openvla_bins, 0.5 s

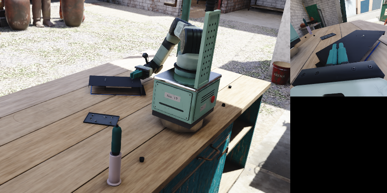R -66 -118 1830, -58 31 -76, -82 -27 51, 6. Camera 1478, 8 -91 -40

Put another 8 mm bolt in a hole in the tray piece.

128 131 130 128 128 128 0
